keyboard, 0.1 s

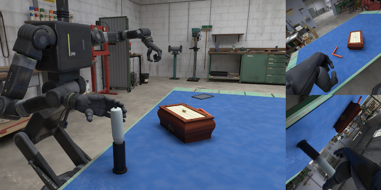R -119 238 658, 55 8 -83, 81 19 56, 96, tips 15 -12 123, 21 105 124, 4 106 125, -13 107 121, -28 104 102. L 65 122 1361, -13 97 -22, -86 0 51, 2, tips 17 -35 106, 18 -59 108, 7 -44 74, -10 -41 66, -21 -39 60. Base. Camera 401, 0 24 97, 100 1 0

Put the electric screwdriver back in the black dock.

R> a4 r3 w7 L> w1 x1
